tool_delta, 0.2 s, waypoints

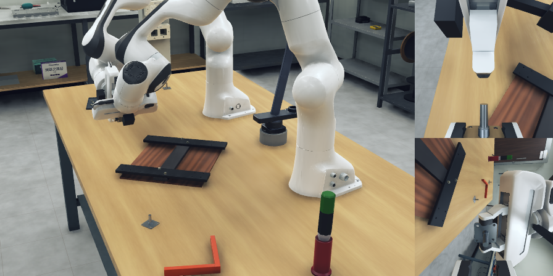R -304 593 1695, 36 29 -89, 11 -96 -27, 26. L -278 608 1631, -27 71 66, 93 0 37, 37. Camera 789, 0 39 92, 100 1 0

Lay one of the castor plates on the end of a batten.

R501501511499499501500 L500500500500500500490
